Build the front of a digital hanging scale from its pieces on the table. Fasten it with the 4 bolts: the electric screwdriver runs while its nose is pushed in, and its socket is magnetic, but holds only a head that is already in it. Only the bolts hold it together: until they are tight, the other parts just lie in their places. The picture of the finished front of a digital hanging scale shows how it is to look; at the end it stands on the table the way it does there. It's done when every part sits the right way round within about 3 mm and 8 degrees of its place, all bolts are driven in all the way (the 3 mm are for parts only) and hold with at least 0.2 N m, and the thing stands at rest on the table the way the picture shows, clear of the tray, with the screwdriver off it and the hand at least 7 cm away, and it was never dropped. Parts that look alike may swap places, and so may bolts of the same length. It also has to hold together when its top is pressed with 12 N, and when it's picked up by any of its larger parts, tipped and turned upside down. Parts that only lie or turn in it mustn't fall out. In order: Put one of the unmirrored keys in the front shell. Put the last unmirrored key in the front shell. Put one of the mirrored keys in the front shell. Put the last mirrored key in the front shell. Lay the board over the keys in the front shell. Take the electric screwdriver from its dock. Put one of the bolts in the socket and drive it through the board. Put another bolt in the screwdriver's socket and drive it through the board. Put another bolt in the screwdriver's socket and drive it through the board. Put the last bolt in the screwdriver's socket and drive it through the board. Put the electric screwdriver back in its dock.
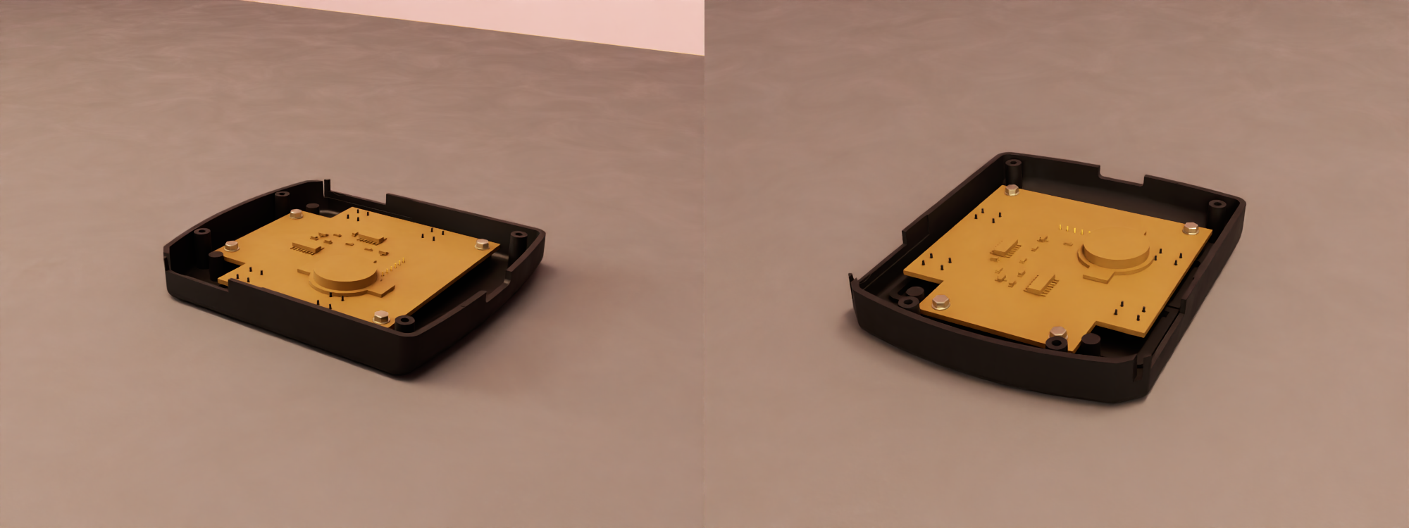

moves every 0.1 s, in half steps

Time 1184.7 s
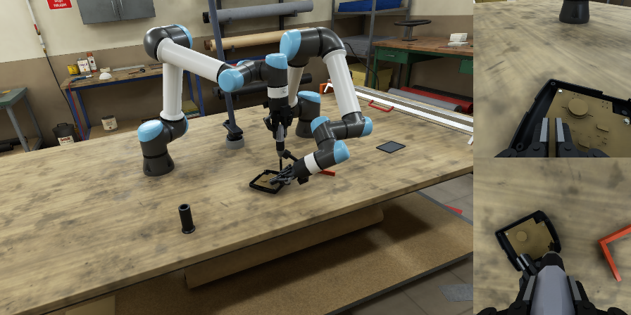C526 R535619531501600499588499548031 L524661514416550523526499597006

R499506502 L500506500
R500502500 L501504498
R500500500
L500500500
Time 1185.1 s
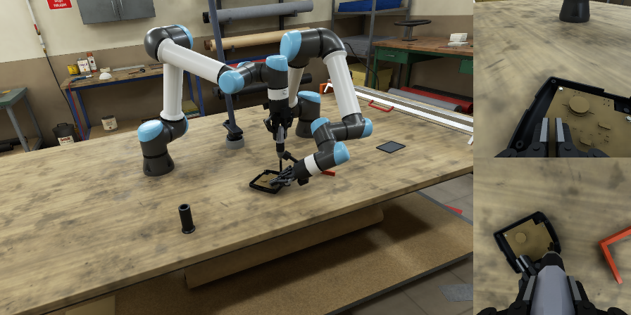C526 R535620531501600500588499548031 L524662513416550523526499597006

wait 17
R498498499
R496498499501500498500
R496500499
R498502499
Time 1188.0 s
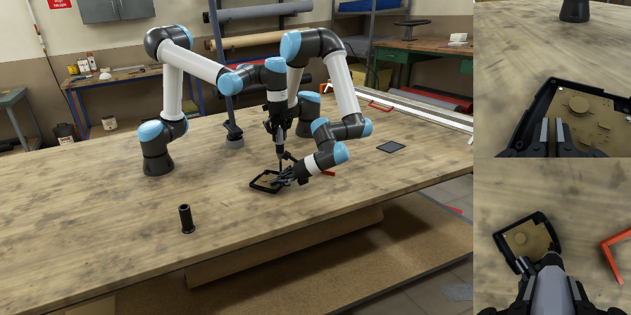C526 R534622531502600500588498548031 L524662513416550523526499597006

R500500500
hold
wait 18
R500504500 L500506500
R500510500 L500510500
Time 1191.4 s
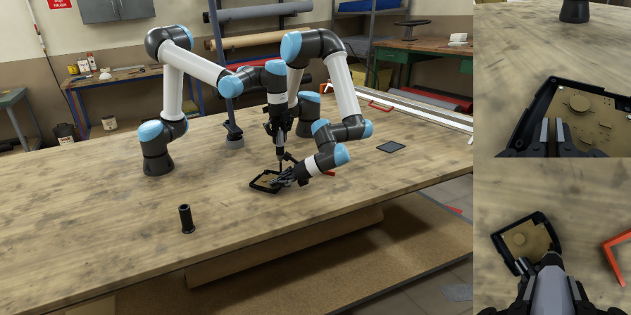C526 R534624531502600500588498548031 L524663513416549523526499597006

R500512500 L500510500
hold
R499514502
L500512500
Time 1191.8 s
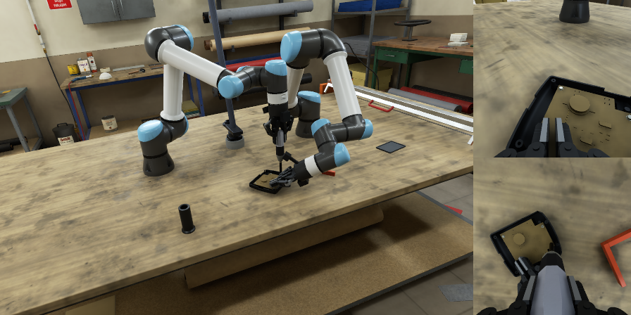C526 R534624531502600500588498548031 L524663513416549523526499597006

R498512499
hold
L500510500
R499512502
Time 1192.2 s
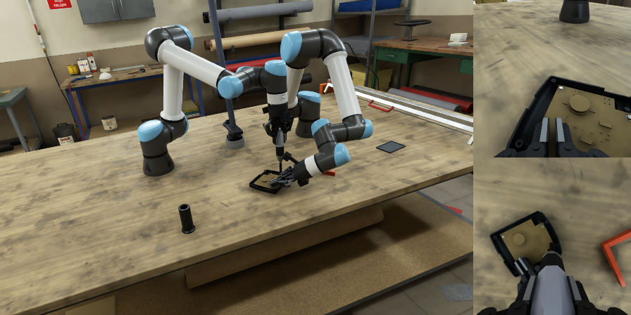C526 R534624531502600501588498548031 L524663513416549523526499597006

hold
L500512500
R500512500
R500514500
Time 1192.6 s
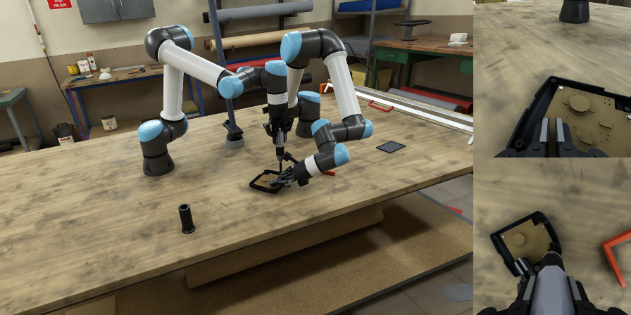C526 R534624531502600500588498548031 L524663513416549523526499597006

L500510500
hold
R497512501
L500512500
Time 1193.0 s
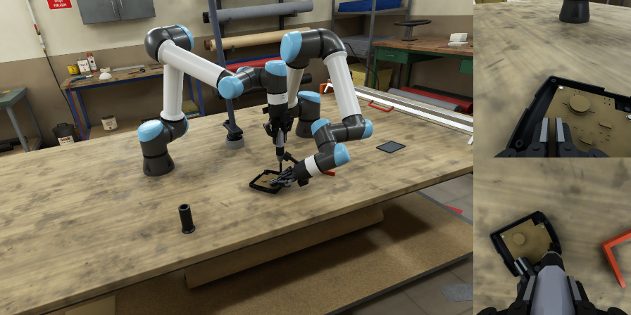C526 R534624531502600500587498548031 L524663513416549523526499597006

hold
R500512500
L500510500
hold
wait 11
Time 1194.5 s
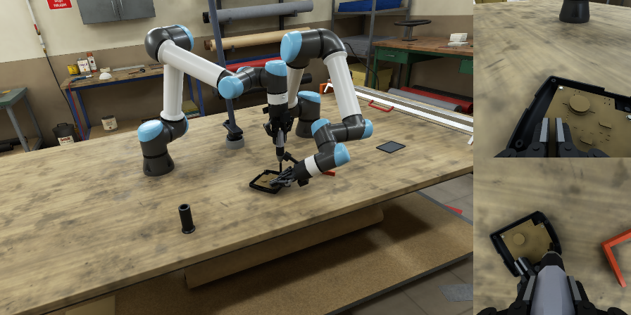C526 R534624531502600500588498548031 L524663513416549523526499597006

hold
hold
hold
hold
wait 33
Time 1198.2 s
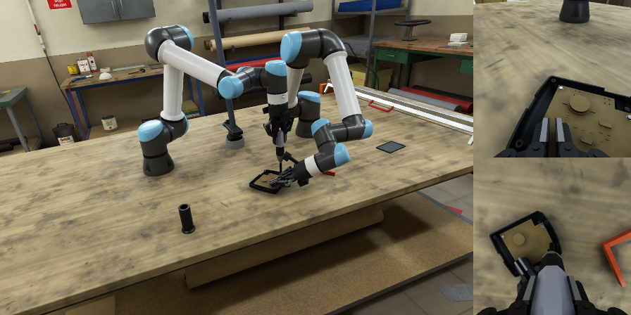C526 R534624531502600500588498548031 L524663513416549523526499597006

hold
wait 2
R498510499
R498500499
R500486500
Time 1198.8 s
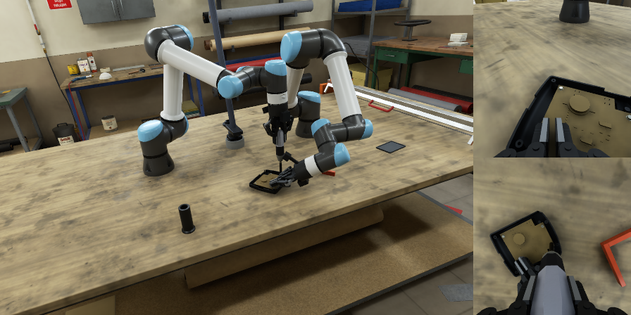C526 R534623531502600501588498548031 L524663513416549523526499597006

R500466500
R498450499 L499508502
R492438493 L499500502
R478446483 L502488501
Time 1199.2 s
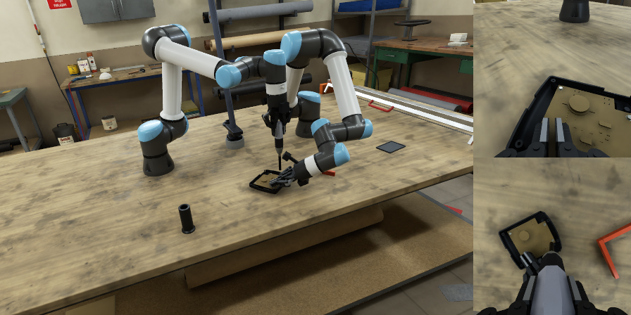C526 R533615530502600500588498548031 L524662513416549523526499597006

R454458465 L509474497
R436472449 L523466493
R428478440 L537470488
R425480437 L546474485
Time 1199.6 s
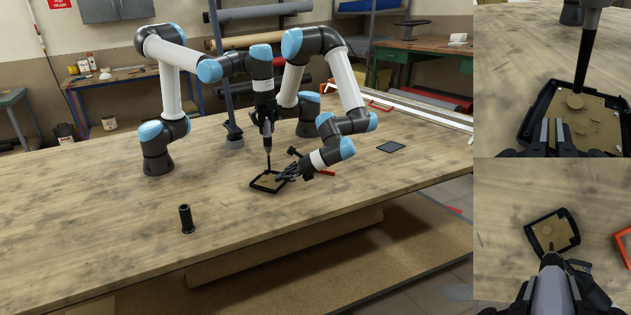C526 R519608519502600501588498548031 L530656512416550523526499597006

R421480436 L548474486
R421478436 L550468486
R421478436 L555462485
R424478435 L560456483
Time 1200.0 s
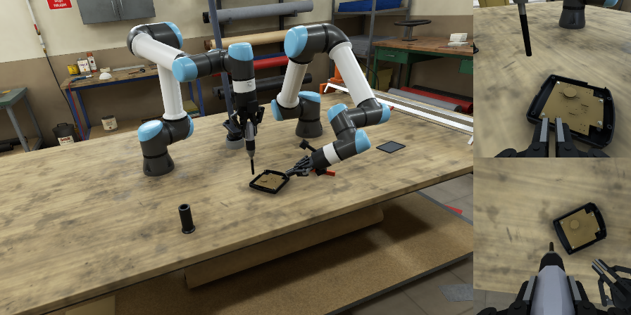C526 R502604505502600501588497548031 L542649509416550523526499597006

R424480435 L565446480
R425480437 L562446482
R424482441 L555454485
R422482440 L543464490
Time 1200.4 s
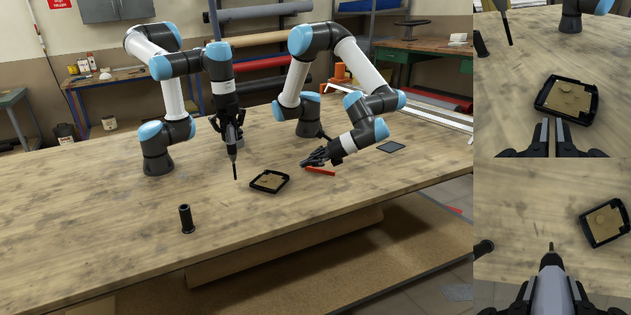C526 R486600492502600501588497548031 L554638505416550522526499597006

R422482440499500504500 L530476492
R423480438 L518486495
R423480438
R423480438
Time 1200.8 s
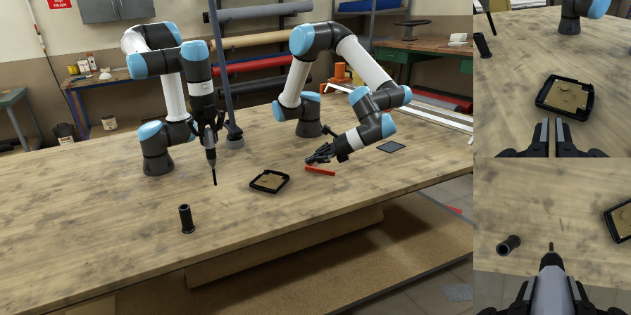C526 R468596479501600501588499548031 L558635504416550523526499597006

R423478437
R424478435
R423480438
R427490446
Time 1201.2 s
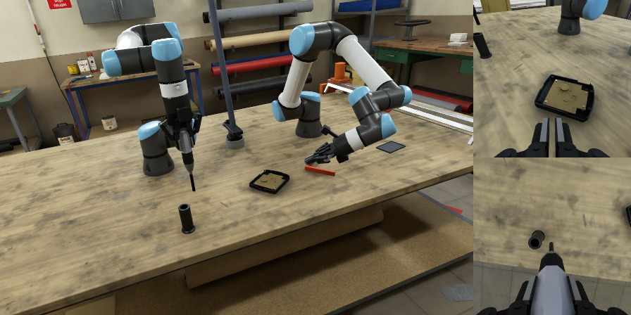C526 R454592467501600501588498548031 L557635504416550523526499597006

R442508457
R459524469
R481528486
R495520496
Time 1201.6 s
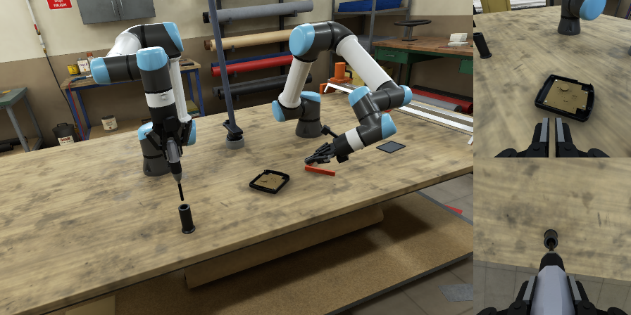C526 R444597460501600501588499548031 L557635504416550523526499597006

R500508500
hold
hold
hold
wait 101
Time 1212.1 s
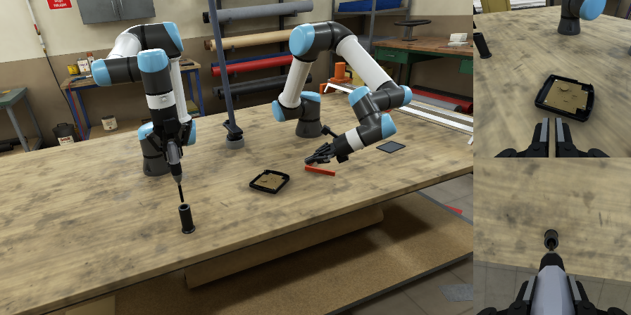C526 R444598460501600500588499548031 L557635504416550523526499597006

R502508501
R503520499
R501540498498500499500
R499554497
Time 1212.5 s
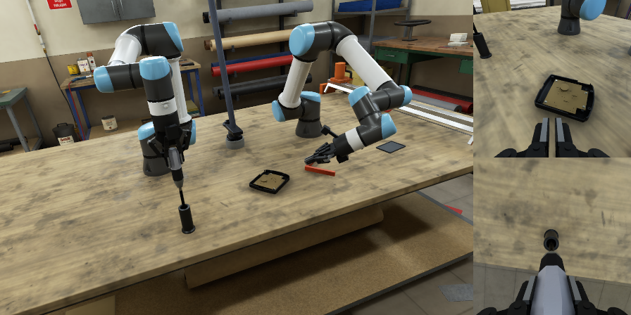C526 R445604460501600500588499548031 L557635504416550523526499597006

R498566499
R497566501
R500556500
R502542501
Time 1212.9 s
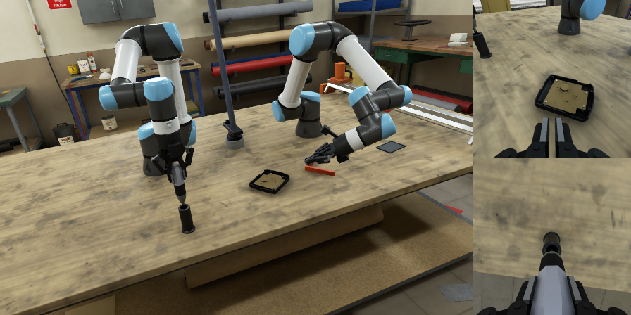C526 R444617459501600500588499548031 L557635504416550523526499597006

R502530501
R499524502
R499520502
R500518500
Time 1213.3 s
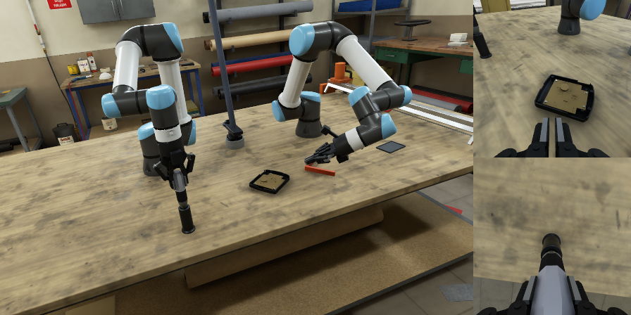C526 R445623460501600500588499548031 L557635504416550523526499597006

R500514500
R500510500
hold
hold
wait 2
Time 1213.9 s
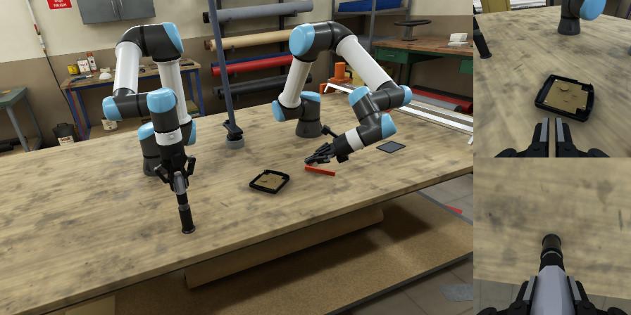C526 R445625460501600499588499548031 L557635504416550523526499597006

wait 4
R500502500502500501521
hold
hold
hold
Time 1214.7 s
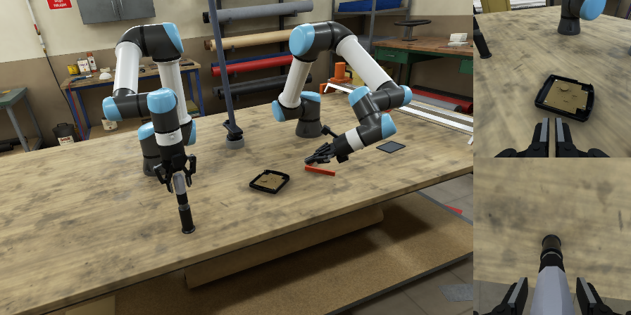C526 R445625460501600500588499548053 L557635504416550523526499597006

hold
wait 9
R500494500
R502486501
R503468499
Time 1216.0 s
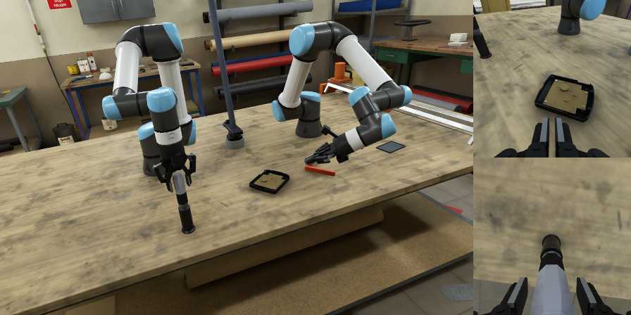C526 R445624460501600500588499548052 L557635504416550523526499597006

R501450498
R500440500
R499436502
R499446502
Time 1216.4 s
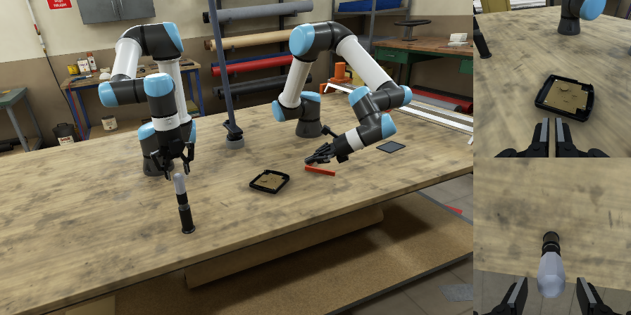C526 R445612460501600500588499548052 L557635504416550523526499597006

R498464499
R499482497
R500494500
hold
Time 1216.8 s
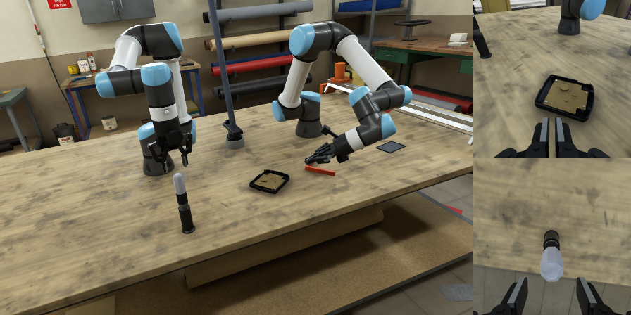C526 R445607460501600500588499548052 L557635504416550523526499597006

hold
hold
hold
hold
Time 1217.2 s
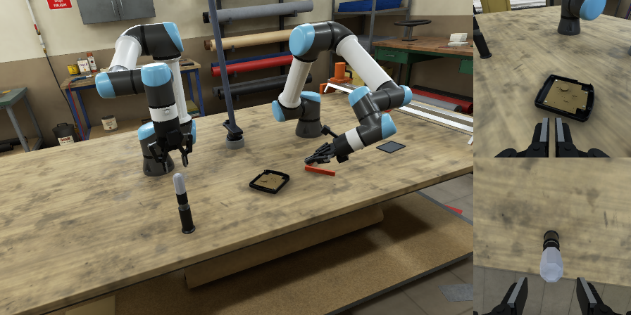C526 R445607460501600500588499548052 L557635504416550523526499597006

hold
hold
hold
hold
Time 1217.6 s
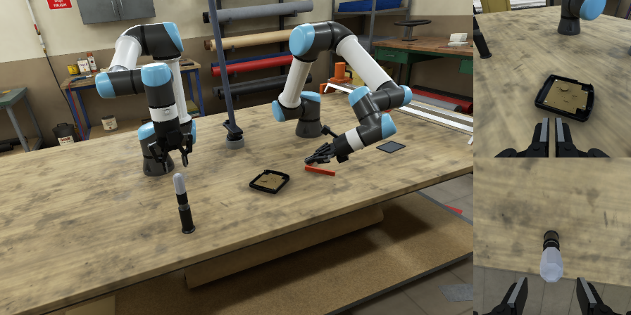C526 R445607460501600500588499548052 L557635504416550523526499597006

done
